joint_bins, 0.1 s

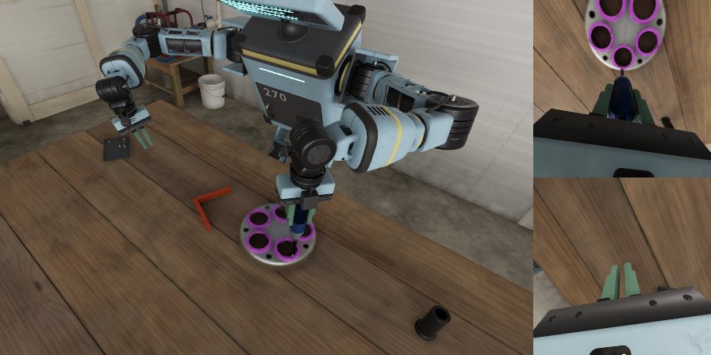R joints 123 62 -103 97 -73 81 -36, 483 -341 103, -15 22 -96, 91 -36 -23, 10. L joints 135 49 -102 93 -80 89 -92, 548 295 203, 0 0 -100, -71 71 0, 33. Torso joints 379. Base. Camera 962 459 713, -63 -39 -67, -56 83 4

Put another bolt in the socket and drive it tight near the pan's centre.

129 129 126 122 120 135 128 24 128 128 128 128 128 128 128 0 128 128 128 128
